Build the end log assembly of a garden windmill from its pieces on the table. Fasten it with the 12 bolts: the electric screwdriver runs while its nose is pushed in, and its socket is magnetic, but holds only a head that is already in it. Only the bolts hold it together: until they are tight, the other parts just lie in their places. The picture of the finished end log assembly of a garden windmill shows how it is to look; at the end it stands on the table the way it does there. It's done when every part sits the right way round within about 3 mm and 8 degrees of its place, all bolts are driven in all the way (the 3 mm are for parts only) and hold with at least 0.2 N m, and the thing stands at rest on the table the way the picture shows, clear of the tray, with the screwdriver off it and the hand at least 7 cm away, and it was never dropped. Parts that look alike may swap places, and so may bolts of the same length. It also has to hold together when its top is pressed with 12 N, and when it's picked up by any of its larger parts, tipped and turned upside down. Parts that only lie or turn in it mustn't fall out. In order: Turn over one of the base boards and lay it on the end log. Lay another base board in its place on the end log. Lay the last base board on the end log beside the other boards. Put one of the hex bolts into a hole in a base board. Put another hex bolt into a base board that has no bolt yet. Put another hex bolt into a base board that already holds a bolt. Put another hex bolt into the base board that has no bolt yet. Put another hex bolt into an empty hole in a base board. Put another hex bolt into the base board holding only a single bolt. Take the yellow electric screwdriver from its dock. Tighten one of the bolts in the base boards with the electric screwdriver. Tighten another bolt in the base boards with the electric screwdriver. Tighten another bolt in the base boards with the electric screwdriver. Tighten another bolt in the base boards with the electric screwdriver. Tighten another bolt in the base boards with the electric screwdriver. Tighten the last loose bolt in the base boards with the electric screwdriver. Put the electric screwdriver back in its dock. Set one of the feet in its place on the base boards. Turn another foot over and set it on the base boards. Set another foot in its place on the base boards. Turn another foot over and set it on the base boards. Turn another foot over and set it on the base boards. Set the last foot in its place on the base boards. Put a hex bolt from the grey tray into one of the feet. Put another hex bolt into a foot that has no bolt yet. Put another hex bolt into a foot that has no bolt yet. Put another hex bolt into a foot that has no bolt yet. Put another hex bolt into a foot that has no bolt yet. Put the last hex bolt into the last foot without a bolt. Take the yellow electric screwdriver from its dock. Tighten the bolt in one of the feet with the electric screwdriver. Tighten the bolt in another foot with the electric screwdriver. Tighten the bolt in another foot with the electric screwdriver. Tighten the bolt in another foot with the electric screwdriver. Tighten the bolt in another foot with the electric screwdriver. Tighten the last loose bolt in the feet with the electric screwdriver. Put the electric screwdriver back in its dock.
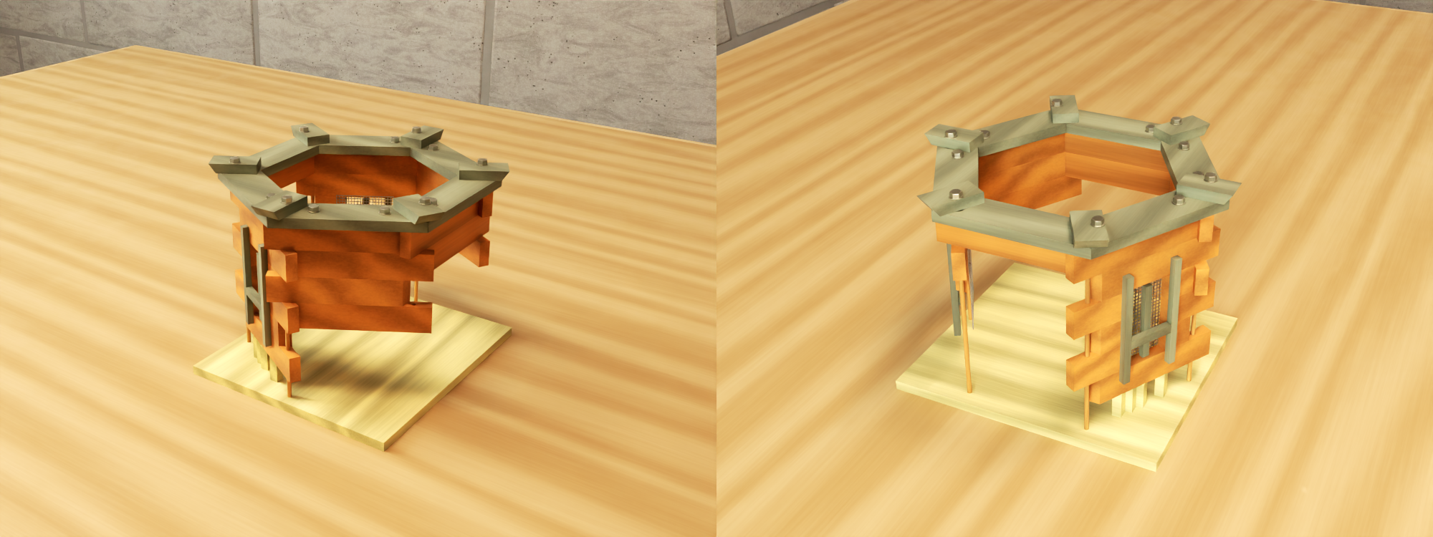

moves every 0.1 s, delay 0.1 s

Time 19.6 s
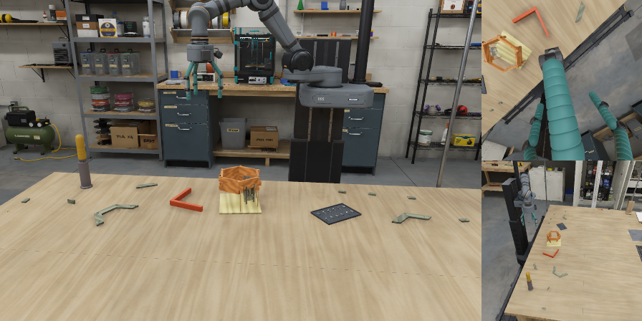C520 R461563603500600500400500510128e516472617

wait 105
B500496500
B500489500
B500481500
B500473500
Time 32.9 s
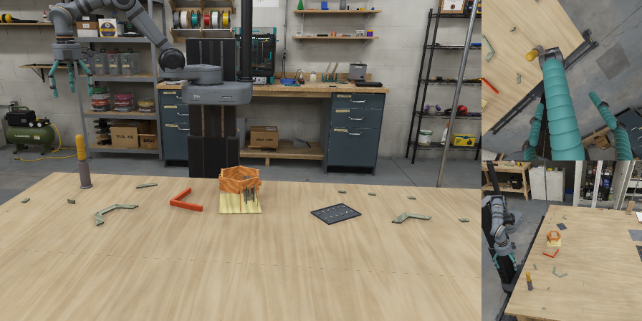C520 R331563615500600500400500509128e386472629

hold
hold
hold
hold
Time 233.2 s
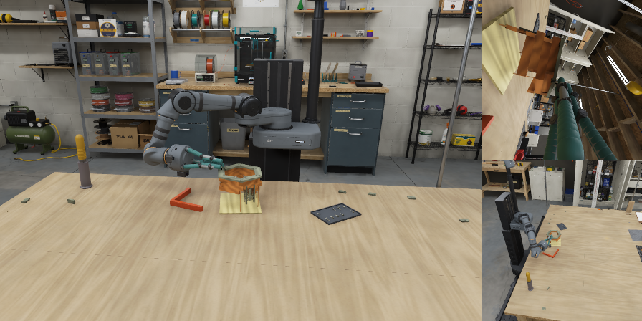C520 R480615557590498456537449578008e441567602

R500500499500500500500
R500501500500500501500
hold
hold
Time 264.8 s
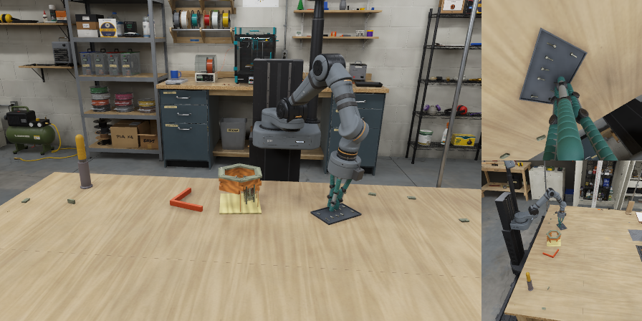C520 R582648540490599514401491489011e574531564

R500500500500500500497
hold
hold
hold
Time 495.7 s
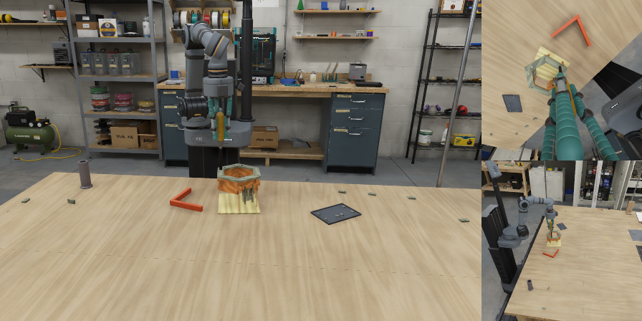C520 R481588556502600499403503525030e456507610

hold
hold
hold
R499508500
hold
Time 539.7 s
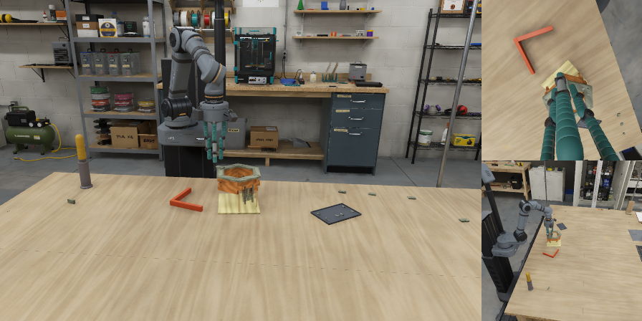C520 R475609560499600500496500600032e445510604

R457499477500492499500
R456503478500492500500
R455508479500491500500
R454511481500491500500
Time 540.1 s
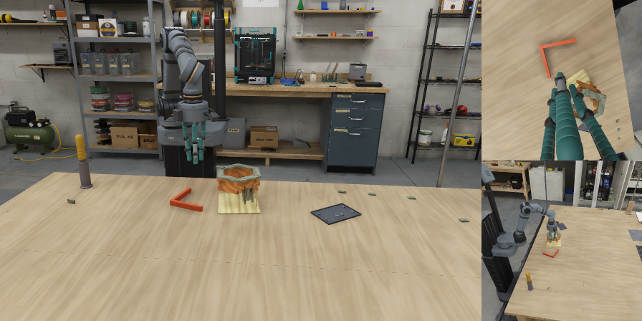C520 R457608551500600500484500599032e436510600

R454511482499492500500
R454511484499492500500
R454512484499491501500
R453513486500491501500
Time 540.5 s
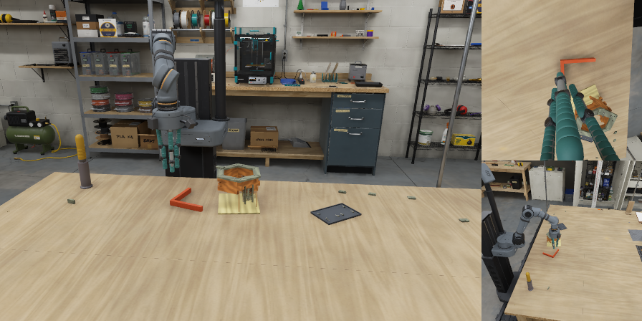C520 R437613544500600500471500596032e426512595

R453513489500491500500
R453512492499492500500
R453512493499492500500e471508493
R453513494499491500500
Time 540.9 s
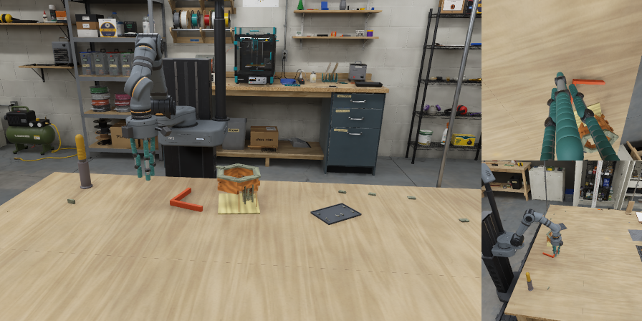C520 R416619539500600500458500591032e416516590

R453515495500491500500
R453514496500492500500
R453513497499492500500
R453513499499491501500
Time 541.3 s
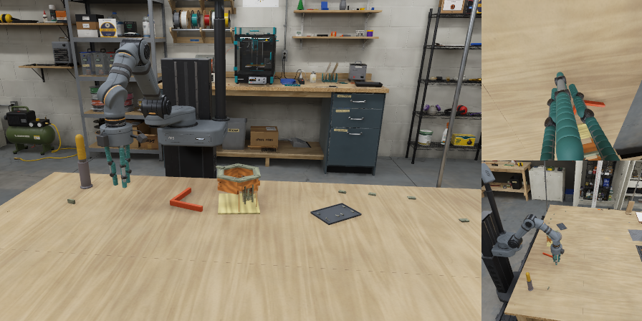C520 R395625537500600501446500584032e403520586

R452513502499491501500
R452514505499491500500
R452514508500492500500
R453513511500492500500
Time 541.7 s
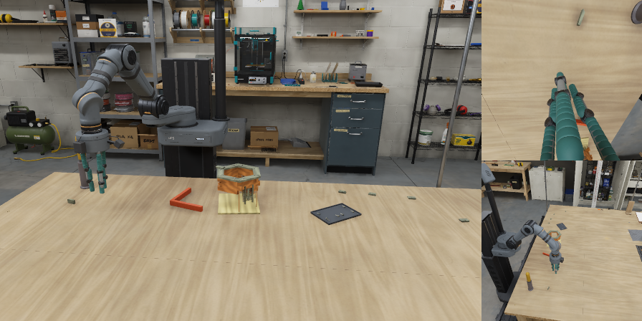C520 R374631538500600500435500576032e390525585

R454513511499491501500
R456513513499491501500
R457513514500492500500
R461511513500493500500
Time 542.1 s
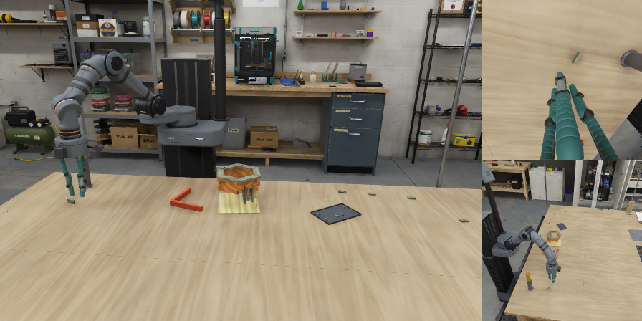C520 R354637543500600500426500567032e377530587

R467510512499494501500
R475507510499495501500
R482505507500497500500
R489503503
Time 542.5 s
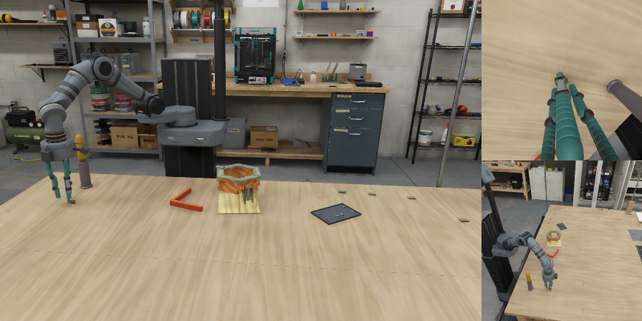C520 R340641549500600499420500559032e368534589

R495501501500499501500
hold
hold
hold
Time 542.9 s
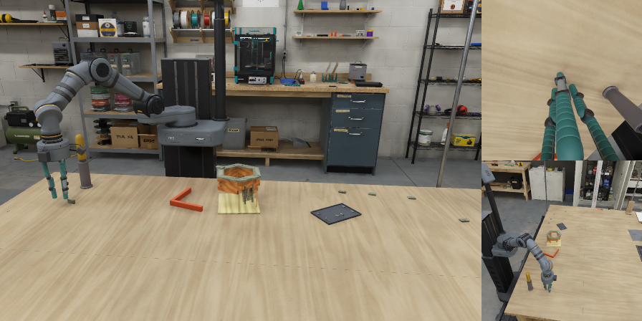C520 R337642550500600499418500558032e366535590

hold
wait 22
R501500499
R503498495500501500500
R506496491
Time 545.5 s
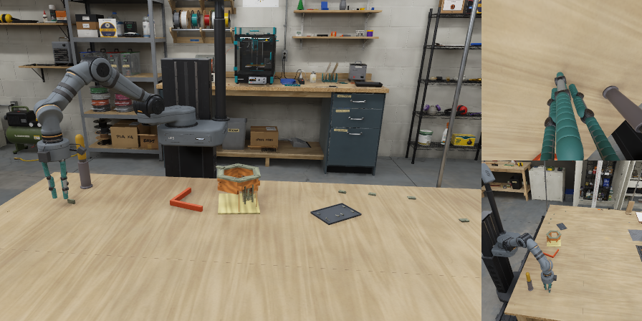C520 R337642550500600500418500558032e366535590

R508495487
R509496485
R509500486
R507504490
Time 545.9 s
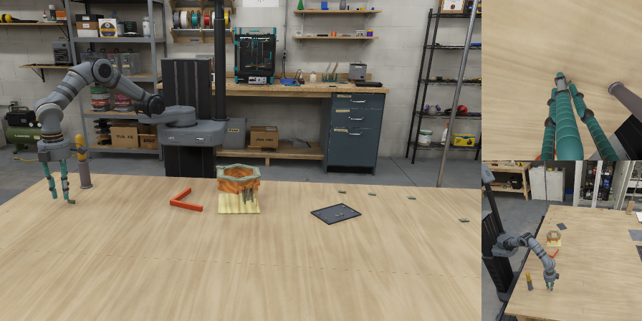C520 R340640544500600500419500559032e369536587

R504508495
R501508499
R500505501
hold
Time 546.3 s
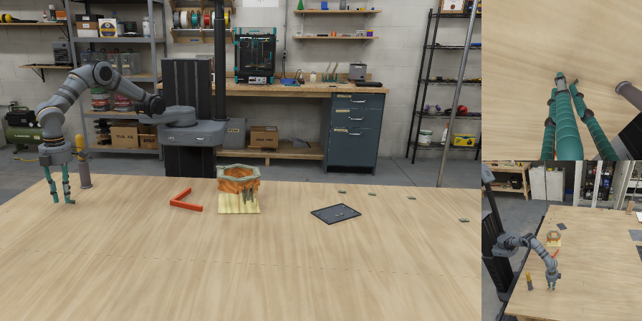C520 R342643542500600500419500559032e370538584

hold
hold
hold
R500500502
R501500504500500499500
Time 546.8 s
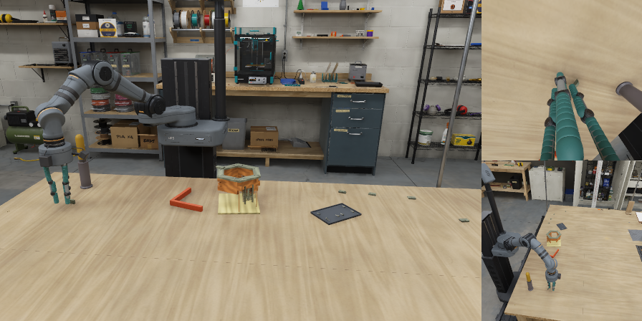C520 R342643542500600500419500559032e370538584

R502500505
R502500505
R502499504
R502499503
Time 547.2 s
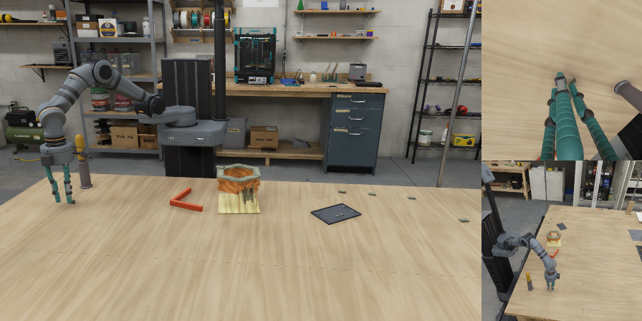C520 R343643544500600499419501559032e369537586

R501500503
R501500502
hold
hold
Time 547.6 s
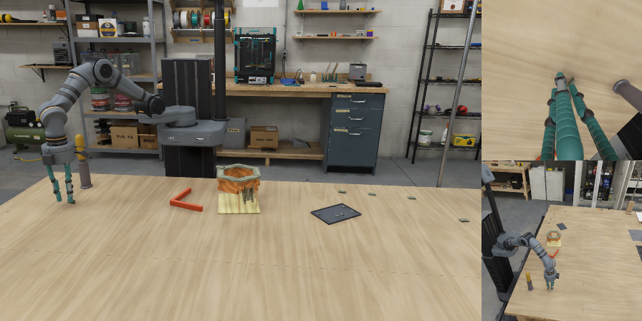C520 R343643545500600499419501559032e370536586

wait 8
R500498500
R501495500
R500489500
R499483501
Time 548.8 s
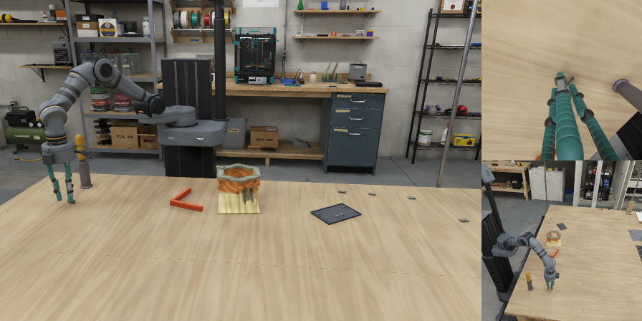C520 R343642545501600500419501559032e370535587

R498474504500502500500
R496467508500506500500
R494462513500509500500
R493461518501510500500
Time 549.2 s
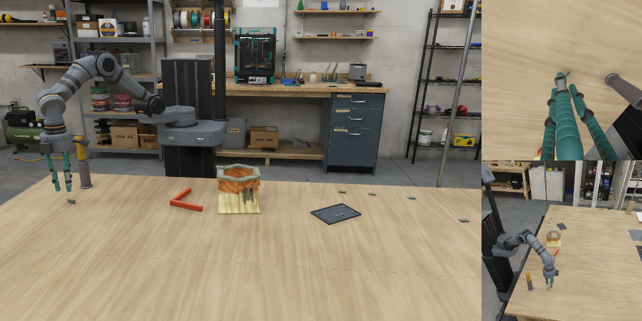C520 R343631547500600499421501562032e372530591

R493479520501510500500
R493504521501510500500
R494525515501510500500
R497537505500509500500
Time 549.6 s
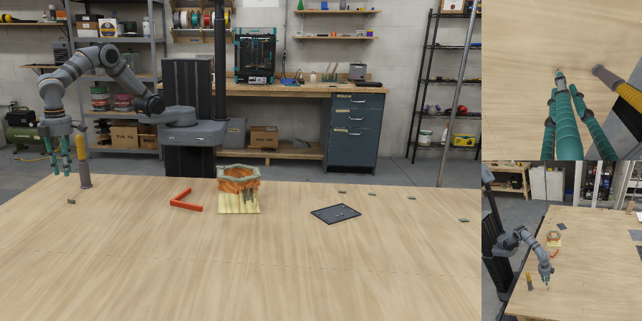C520 R340622555500600499432500573032e372524598

R499537500500508500500
R500531499500506500500e490514493
R500523500500504500500
R500516501
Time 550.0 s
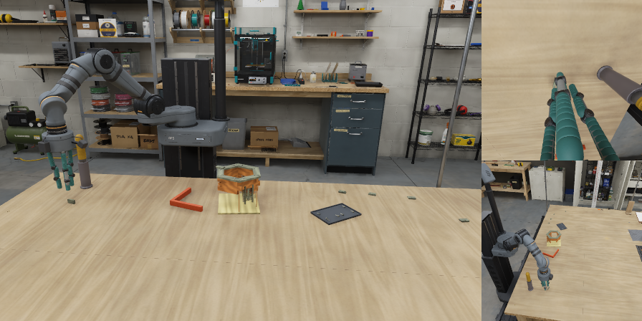C520 R339637556500600500441500581032e368529595

R500508500
hold
R500500500
hold
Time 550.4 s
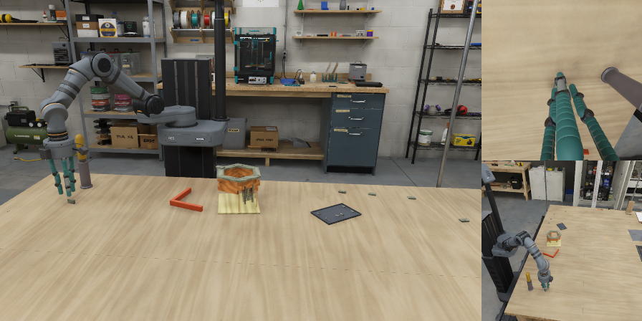C520 R339642556500600500442500582032e367531594

R500500500
hold
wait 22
R502500502
R504501506
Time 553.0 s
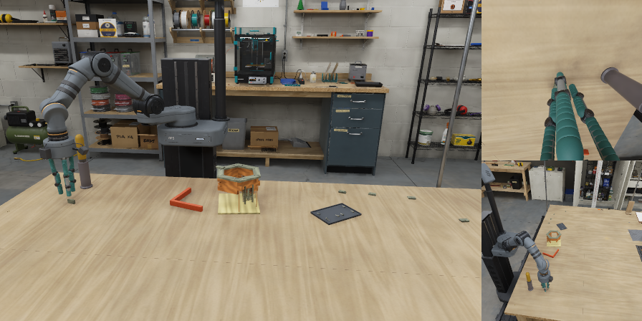C520 R339642557500600500442500582032e367531594

R506503508
R506507508
R505510505
R502511502
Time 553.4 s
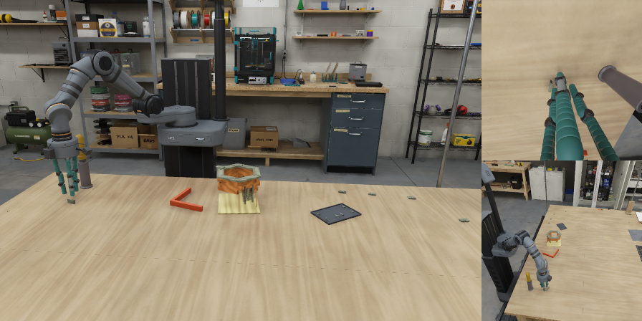C520 R341643559500600500442500582032e367530595

R501508500
R500504500
hold
hold
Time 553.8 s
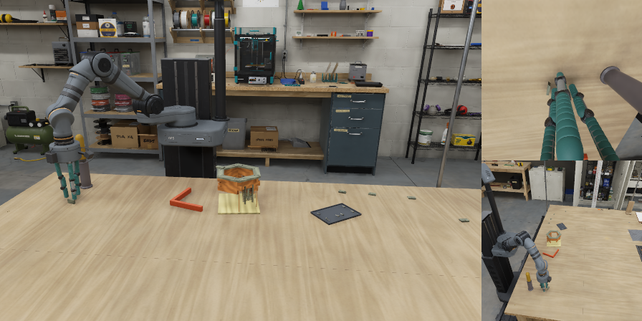C520 R342647560500600500442500581032e367531594

hold
R499499499
R499499497
R498500496499500501500
R498500496
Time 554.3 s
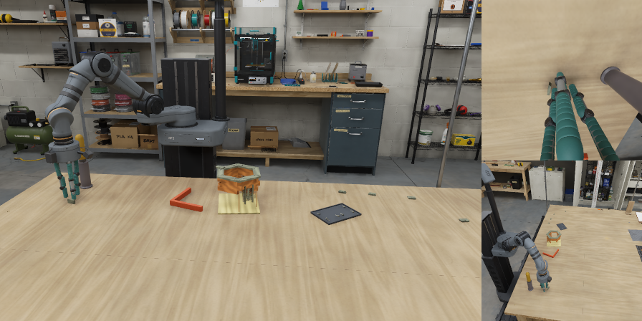C520 R341646559500600500442500582032e367532594

R498500496500500500500
R498500496
R498500497
R499500497
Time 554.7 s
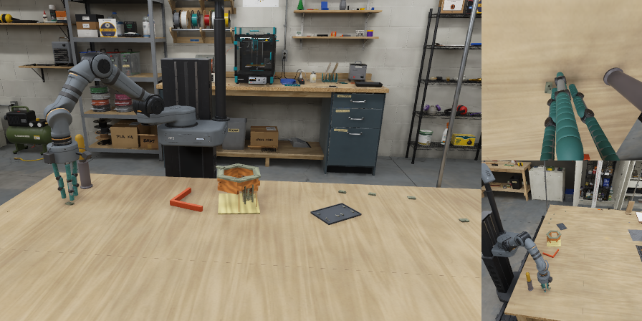C520 R340646557500600499442500582032e366532593

hold
hold
hold
hold
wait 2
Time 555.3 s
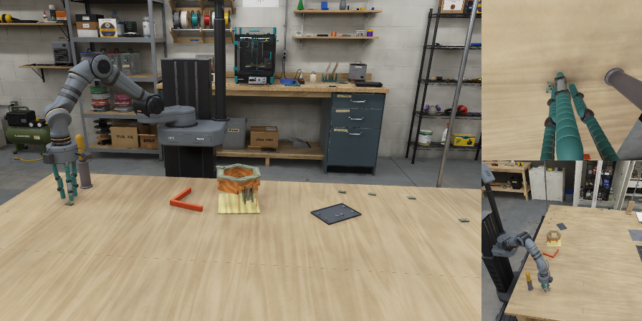C520 R340646557500600499442500582032e366533592

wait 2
R500497499
R499493499
R499486500
R499479502500501500500
R500471501500505500500
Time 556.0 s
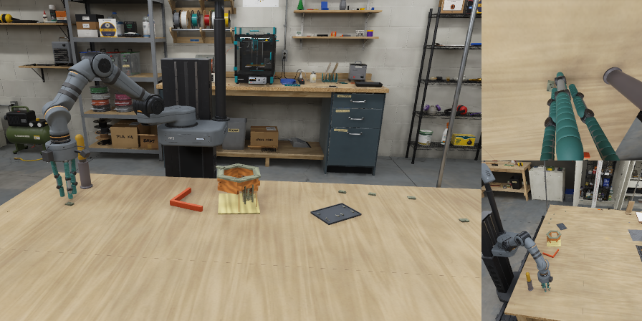C520 R340643557500600499442500582032e367531593

R501464499500510500500
R500459498501512500500
R497459497501513499500
R492478493501514499500
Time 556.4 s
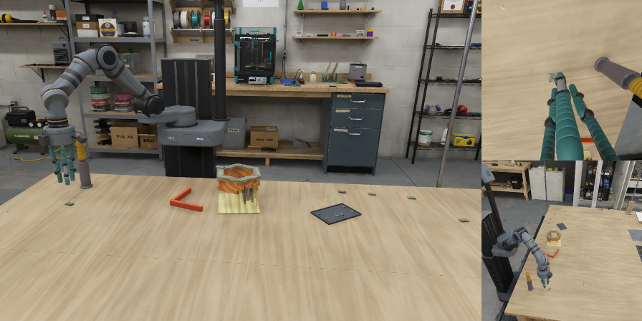C520 R340628557499600499452501588032e371525598

R489502489500514500500
R493525489500513500500
R498536494500512500500
R500535499500510500500
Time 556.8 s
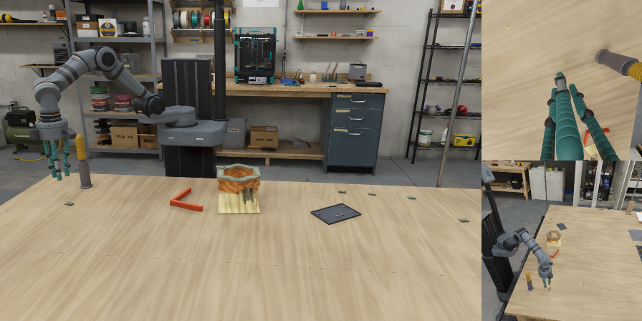C520 R336627553500600499471501596032e370527595

R500530501500508501500
R501522501
R501515500499501500500
R500508500
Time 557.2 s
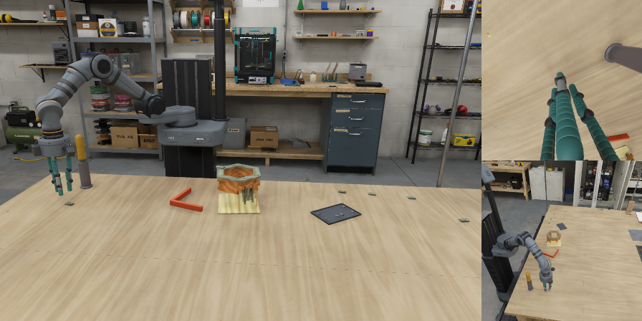C520 R337640553500600500483500599032e367533591

hold
hold
hold
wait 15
R500500500500499500503
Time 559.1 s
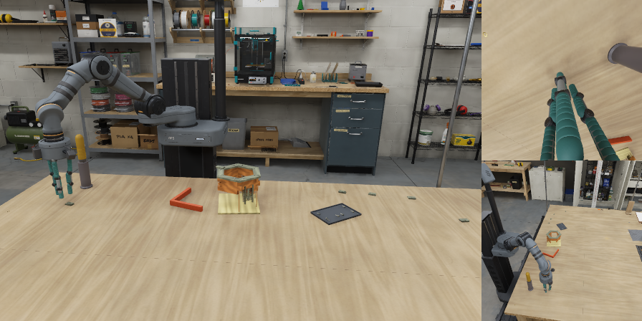C520 R337642553500600499483501599032e367533591

R502501499500492500503
R506502498500483500503
R509503496500474500495
R510504495500466500500
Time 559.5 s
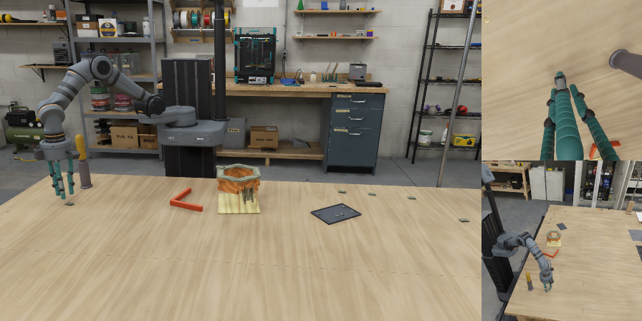C520 R338642552500600499466501594035e367533590

R512505494500461500500
R513505494500460500500
R512505494500462500500
R511505495500467500500
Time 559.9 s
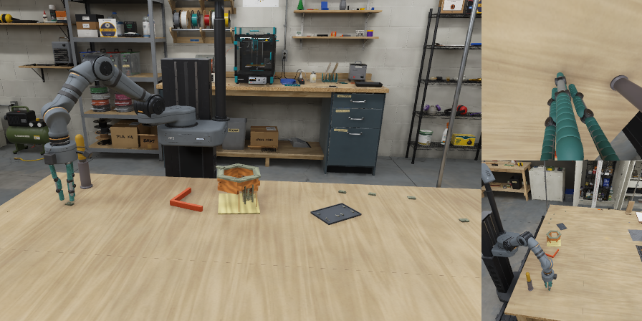C520 R343644550500600499424500565031e369534589

R509508496500477500500
R506511497500487500500
R502509498500494500500
R501503499
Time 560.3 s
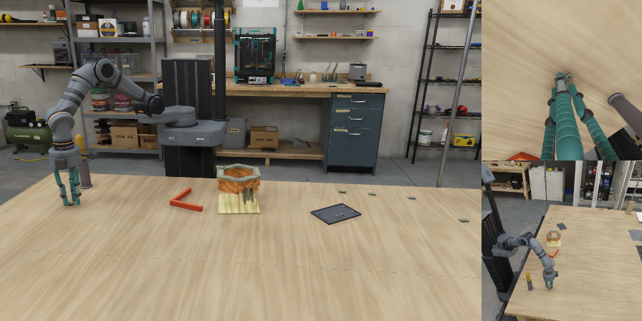C520 R347648548500600500405500533031e370536587

hold
hold
hold
R499501500
R499502500
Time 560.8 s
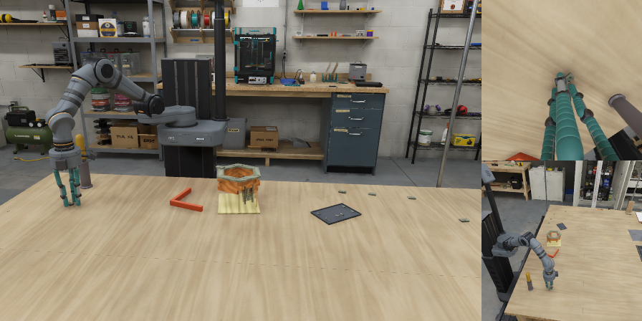C520 R347648548500600499405500532031e370536586

R499503499
R499503499
R500502500
R500500500
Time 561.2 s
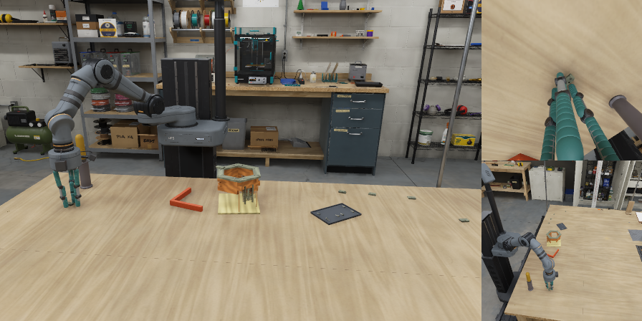C520 R347649547500600500405500532031e370537586

hold
hold
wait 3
R500500500500500500485
hold
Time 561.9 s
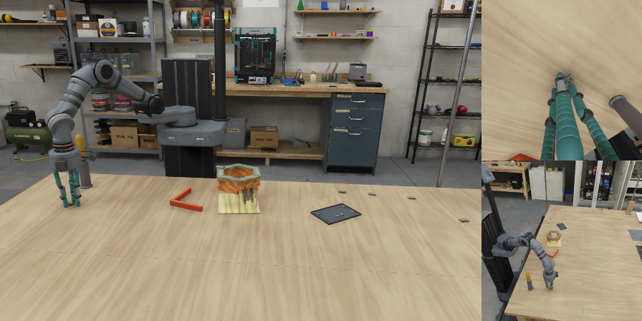C520 R347649547500600499405500532031e370537586

hold
hold
hold
hold
hold
